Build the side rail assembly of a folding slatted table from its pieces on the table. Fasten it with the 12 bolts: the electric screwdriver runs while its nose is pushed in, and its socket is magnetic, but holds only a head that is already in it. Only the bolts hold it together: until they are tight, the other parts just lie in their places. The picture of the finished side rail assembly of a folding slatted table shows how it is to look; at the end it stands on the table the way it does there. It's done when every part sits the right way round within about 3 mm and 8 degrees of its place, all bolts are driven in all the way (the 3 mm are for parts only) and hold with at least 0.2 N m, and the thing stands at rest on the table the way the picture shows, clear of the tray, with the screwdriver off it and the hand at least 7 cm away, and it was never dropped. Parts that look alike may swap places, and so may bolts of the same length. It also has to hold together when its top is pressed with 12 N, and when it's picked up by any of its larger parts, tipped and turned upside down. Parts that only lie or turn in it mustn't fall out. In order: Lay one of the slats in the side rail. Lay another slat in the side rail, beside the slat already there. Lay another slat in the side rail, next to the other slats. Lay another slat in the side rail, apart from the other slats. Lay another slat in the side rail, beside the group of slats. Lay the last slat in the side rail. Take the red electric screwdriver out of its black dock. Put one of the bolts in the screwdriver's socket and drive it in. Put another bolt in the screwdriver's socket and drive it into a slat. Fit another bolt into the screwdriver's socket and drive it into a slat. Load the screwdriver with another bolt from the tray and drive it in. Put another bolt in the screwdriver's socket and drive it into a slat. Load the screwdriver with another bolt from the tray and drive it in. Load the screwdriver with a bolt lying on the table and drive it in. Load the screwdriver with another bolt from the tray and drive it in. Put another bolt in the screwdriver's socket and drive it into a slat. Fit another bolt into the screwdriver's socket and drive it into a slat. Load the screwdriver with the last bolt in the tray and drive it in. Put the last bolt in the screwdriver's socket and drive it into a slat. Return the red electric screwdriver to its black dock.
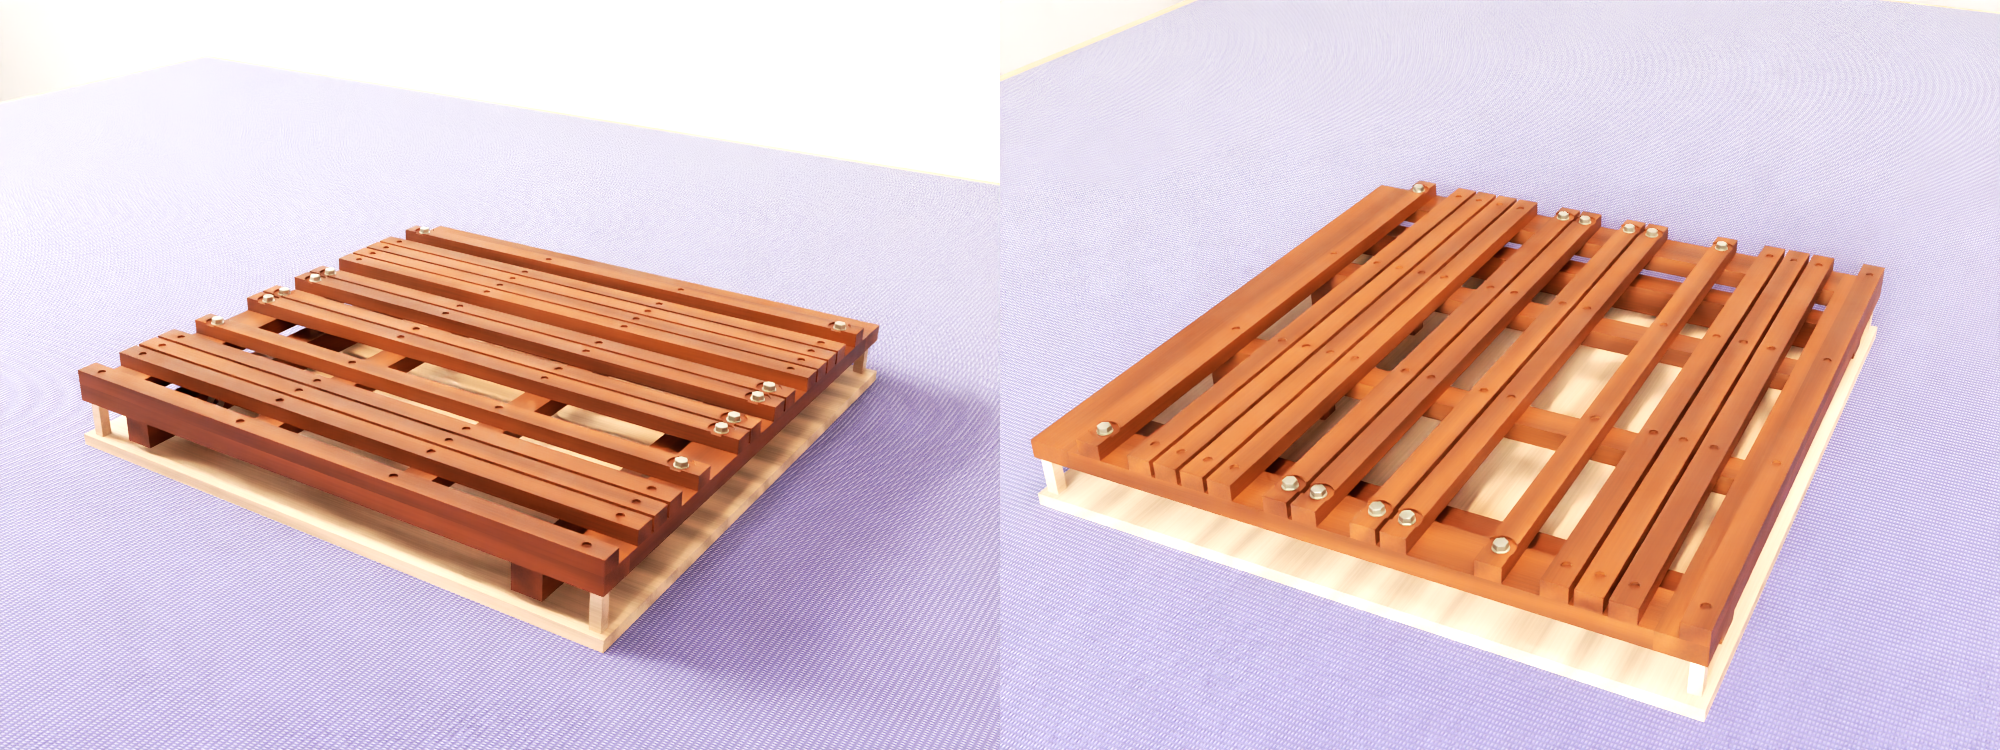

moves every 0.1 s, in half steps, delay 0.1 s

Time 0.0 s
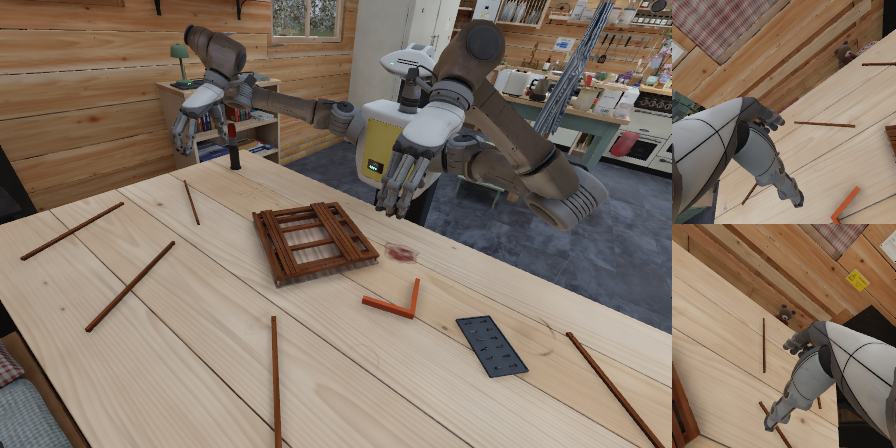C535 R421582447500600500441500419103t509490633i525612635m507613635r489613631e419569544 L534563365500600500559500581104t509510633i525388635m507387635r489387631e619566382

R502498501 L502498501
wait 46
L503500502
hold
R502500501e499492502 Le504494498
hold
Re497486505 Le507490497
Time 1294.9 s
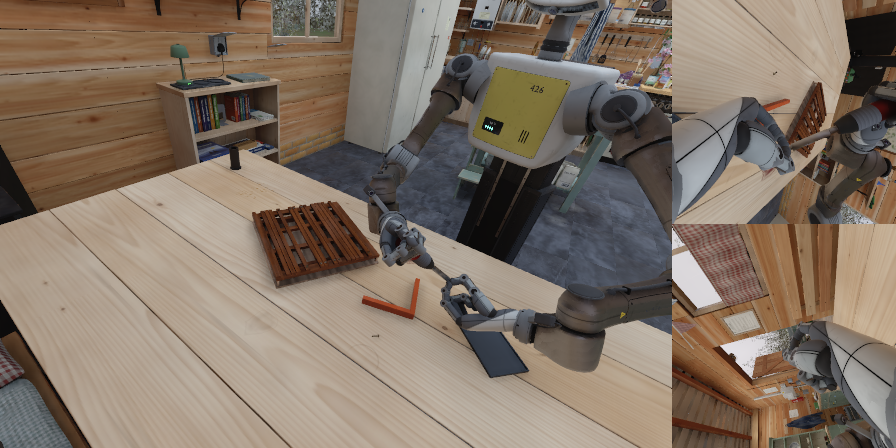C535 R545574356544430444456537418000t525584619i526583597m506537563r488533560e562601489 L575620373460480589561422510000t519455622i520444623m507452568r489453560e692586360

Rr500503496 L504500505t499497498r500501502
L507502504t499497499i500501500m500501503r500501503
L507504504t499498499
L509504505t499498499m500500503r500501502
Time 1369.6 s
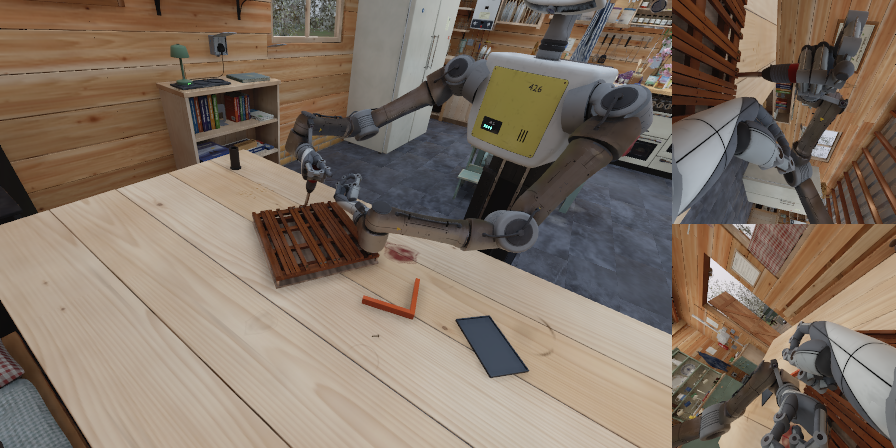C535 R509597452589508455454504411000t525584619i526583597m506536562r488533559e537593560 L522607471517446583578455456000t519454622i520444623m507453575r489455566e621606408

R496484523484500495500
R492480533481500493500
R489478538477500491500
R488478539477500491500
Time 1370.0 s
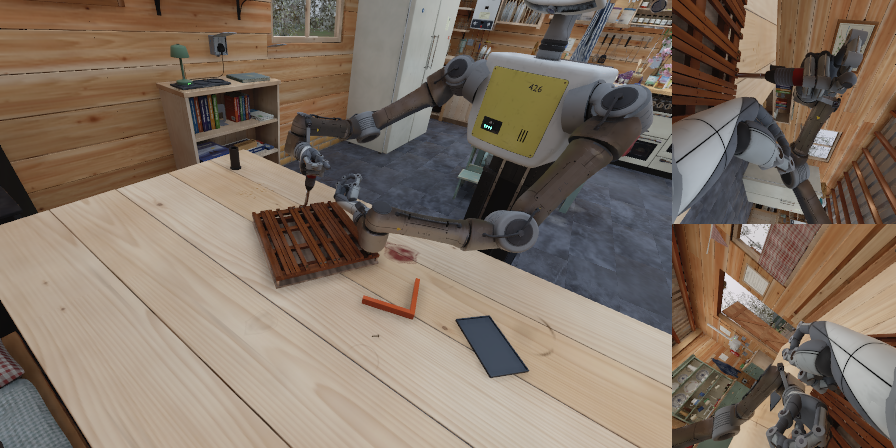C535 R507593458589498454454494411000t525584619i526583597m506536562r488533559e540596561 L522607471517447583578455456000t519454622i520444623m507453575r489455566e621606408

R490482540477500491500
R490486540477500491500
R490488536479500492500e503508490
R491490530482500494500
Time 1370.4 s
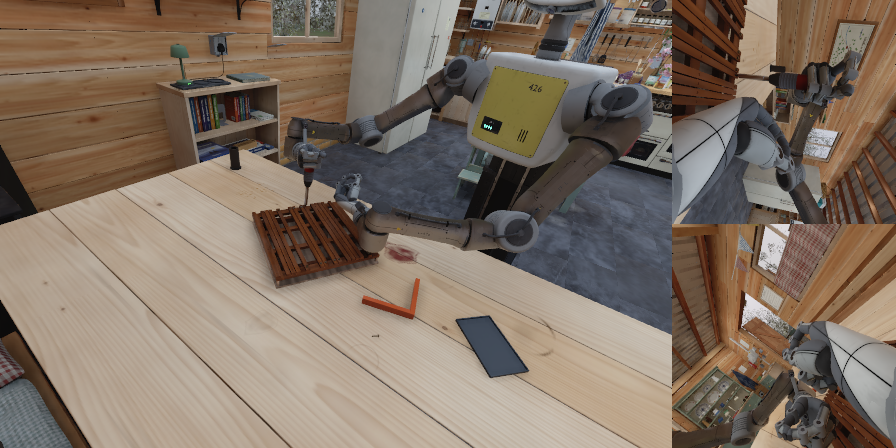C535 R503590467588484455453483414000t525584619i526583597m506536562r488533559e543600561 L522607471517447583578455456000t519454622i520444623m507453575r489455566e621606408

R494494522489498496500
R499498513495498497500
R501498505498500499500
hold
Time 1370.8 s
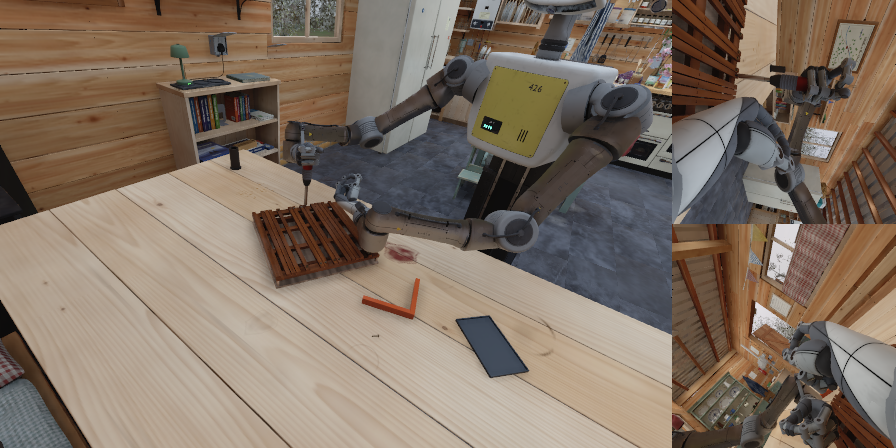C535 R502589470588480457453479414000t525584619i526583597m506536562r488533559e543600560 L522607471517446583578455456000t519454622i520444623m507453575r489455566e621606408

R504496500500500500500
hold
hold
hold
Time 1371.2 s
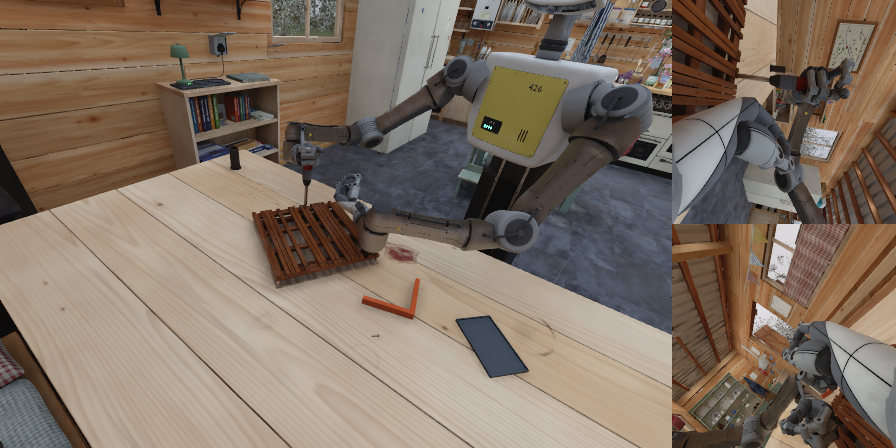C535 R502589470588479457453478415000t525584619i526583597m506536562r488533559e543601560 L522607471517446583578455456000t519454622i520444623m507453575r489455566e621606408

hold
hold
hold
hold
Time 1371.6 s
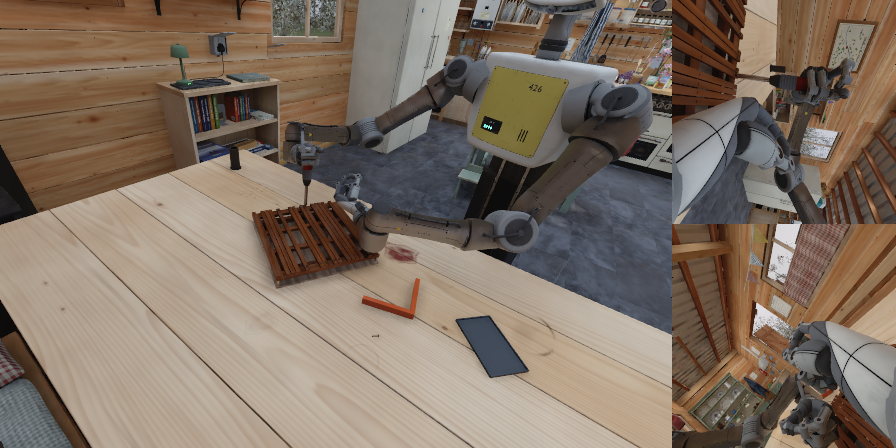C535 R502589470588479457453478415000t525584619i526583597m506536562r488533559e543600560 L522607471517446583578455456000t519454622i520444623m507453575r489455566e621606408

hold
hold
hold
hold
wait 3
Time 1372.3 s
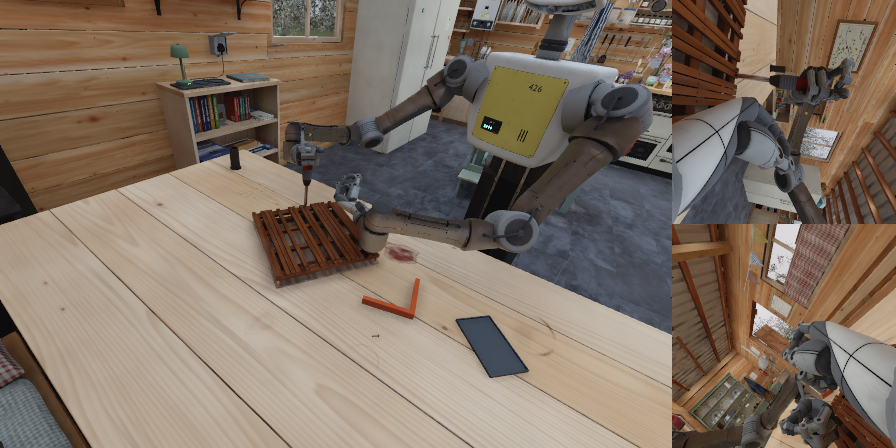C535 R502589470588479457453478415000t525584619i526583597m506536562r488533559e543600560 L522607471517446583578455456000t519454622i520444623m507453575r489455566e621606408

hold
hold
hold
hold
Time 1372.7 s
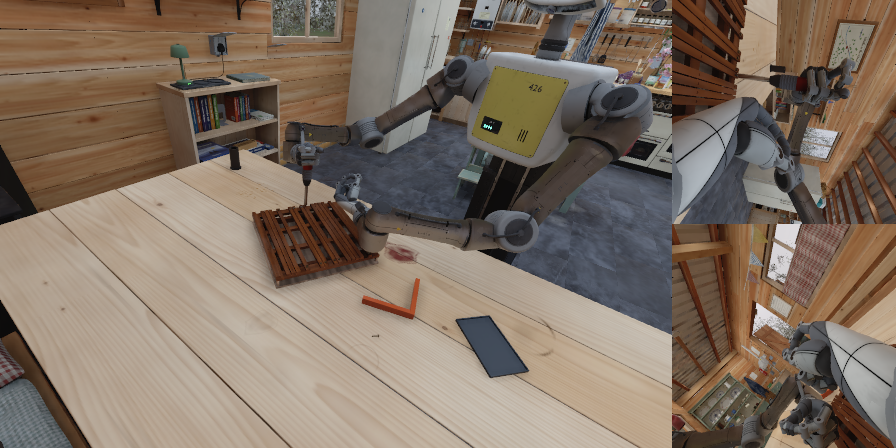C535 R502589470588479457453478415000t525584619i526583597m506536562r488533559e543600560 L522607471517446583578455456000t519454622i520444623m507453575r489455566e621606408

R503498499
R503502499
R505506499
R505508499
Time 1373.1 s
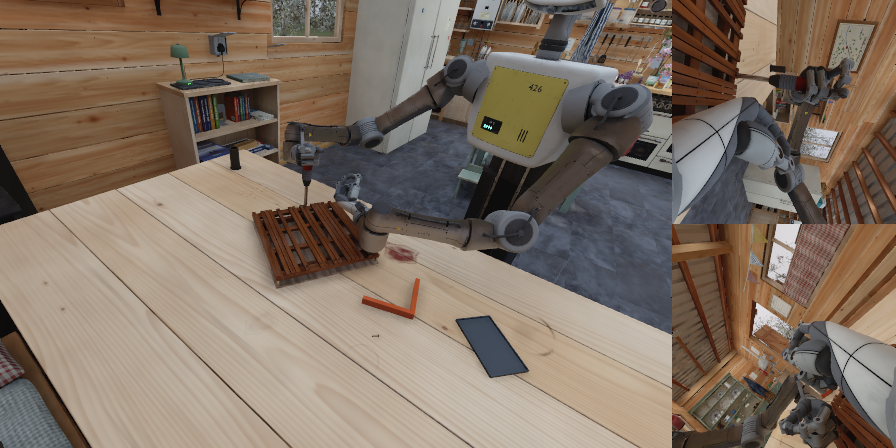C535 R502590470588479457453478415000t525584619i526583597m506536562r488533559e543601560 L522607471517446583578455456000t519454622i520444623m507453575r489455566e621606408

R503510499
R503508499
R503508499
hold
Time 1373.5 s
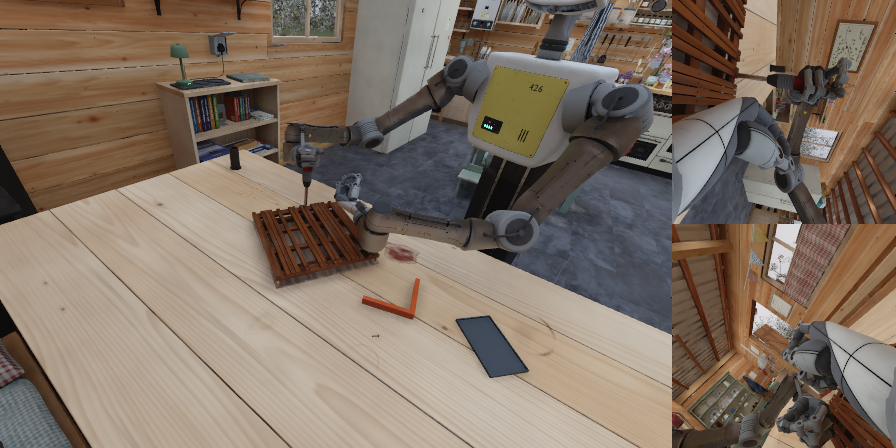C535 R502591470588480457453478415000t525584619i526583597m506536562r488533559e543601559 L522607471517446583578455456000t519454622i520444623m507453575r489455566e621606408

hold
hold
hold
Re513520475
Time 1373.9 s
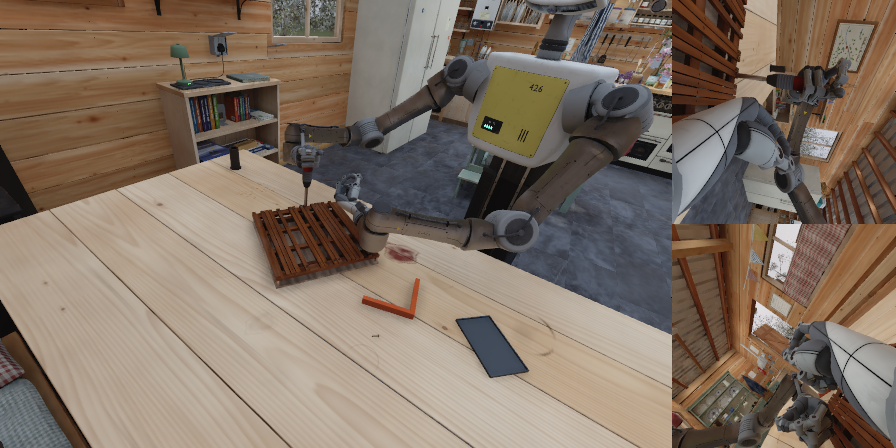C535 R502591470588481457453478414000t525584619i526583597m506536562r488533559e543601559 L522607471517446583578455456000t519454622i520444623m507453575r489455566e621606408

R502506501
R503508499
hold
hold
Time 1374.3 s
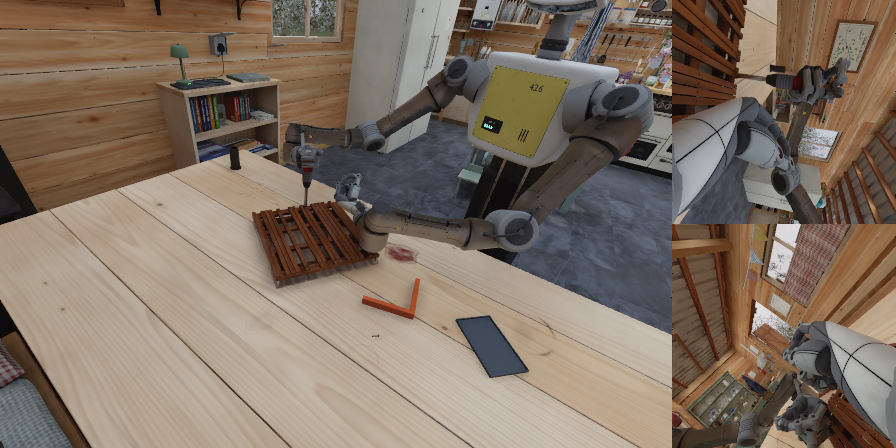C535 R502592470588481457453478414000t525584619i526583597m506536562r488533559e545603557 L522607471517446583578456456000t519454622i520444623m507453575r489455566e621606408

R502506501
hold
hold
R502506501
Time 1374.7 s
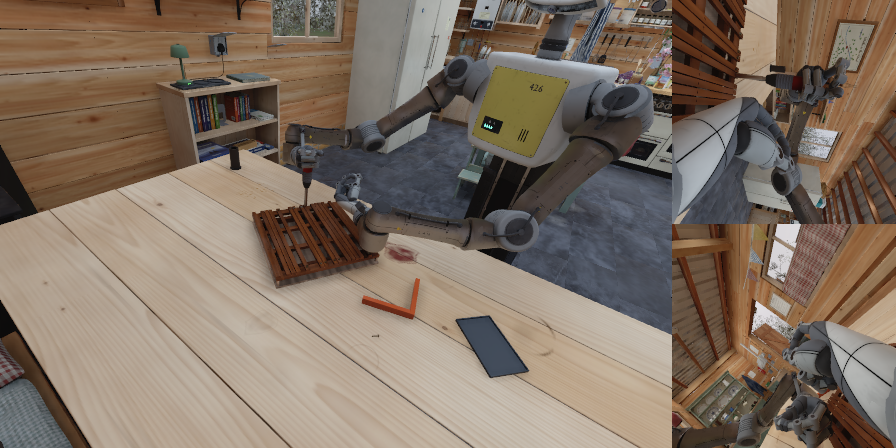C535 R502592470588481457453478414000t525584619i526583597m506536562r488533559e545603557 L522607471517447583578455456000t519454622i520444623m507453575r489455566e621606408

hold
hold
hold
hold
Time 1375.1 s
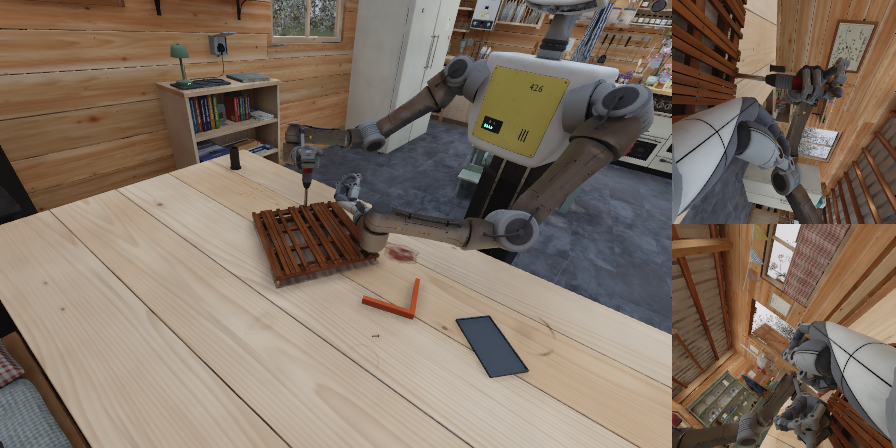C535 R502592470588481457453478414000t525584619i526583597m506536562r488533559e545603557 L522607471517447583578455456000t519454622i520444623m507453575r489455566e621606408

R502506501
hold
hold
R503506499
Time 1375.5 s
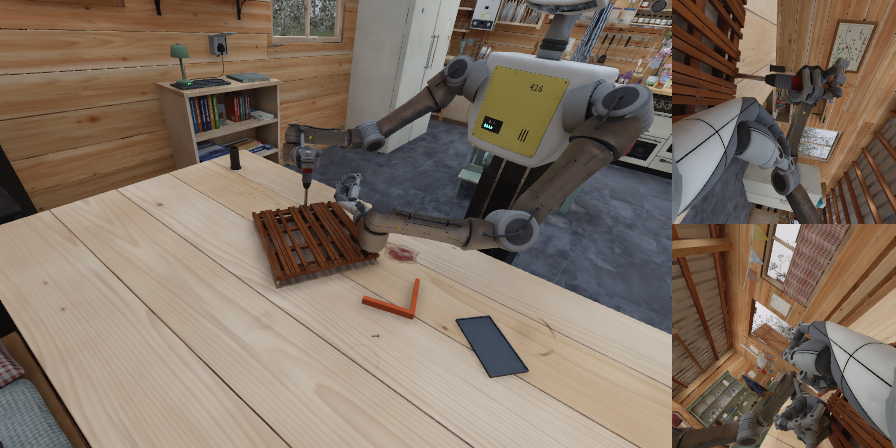C535 R502592470588481457453478414000t525584619i526583597m506536562r488533559e545603557 L522607471517447583578455456000t519454622i520444623m507453575r489455566e621606408

hold
hold
R502506501
hold
